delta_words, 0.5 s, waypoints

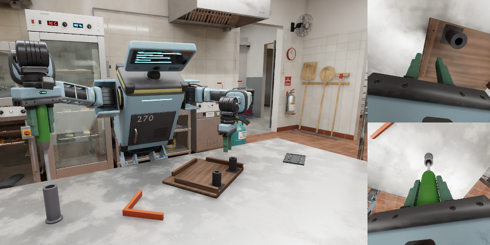R -404 138 641, 0 100 0, -46 0 -89, 34. L 201 324 1039, 0 100 0, -53 0 -85, 32. Base. Camera 421, 0 19 98, 100 1 0

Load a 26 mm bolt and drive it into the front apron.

R up 12 tipaway 0 close 10 L up 1 tipaway 0 B500500500
